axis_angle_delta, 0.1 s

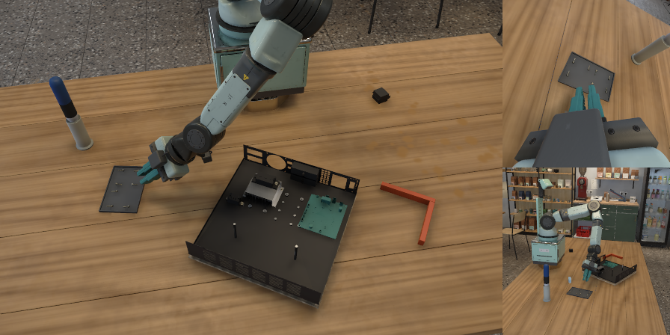R 348 -335 72, -14 -70 -69, -87 -24 43, 11. Camera 1050 -164 892, -64 8 -76, 15 99 -2

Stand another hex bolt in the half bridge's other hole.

position: -0.8 -4.6 -0.3; rotation: -0.28 -0.74 -0.61 18.1
